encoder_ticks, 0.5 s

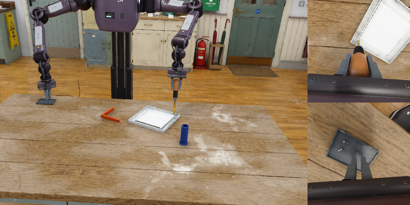R joints 30 71 -84 85 -36 -12 58, 296 -439 36, 0 0 -100, -62 78 0, 10. L joints 92 72 -125 97 -57 -3 -66, 406 415 202, 1 0 -100, 0 -100 0, 35. Torso joints 907. Base. Camera 2054 354 862, -91 -4 -42, -6 100 4
2390,2856,1088,3010,1637,1913,2706,10,3100,2870,626,3155,1401,2012,1294,35,907,0,0,2048

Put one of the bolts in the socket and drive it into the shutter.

2391,2855,1088,3009,1636,1913,2706,10,3088,2862,625,3144,1413,2013,1293,25,907,0,0,2048
